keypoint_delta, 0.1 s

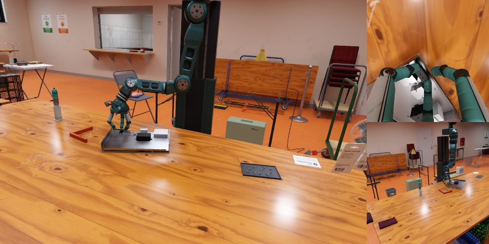R -317 459 1151, 0 100 1, 85 -1 53, 32, tips 0 -29 152, 15 9 148, -22 13 151. Base. Camera 494, 2 34 94, 100 -5 0

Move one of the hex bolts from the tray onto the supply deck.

R499497500494500497504500503t500499500i506504502m498501501 B500500500
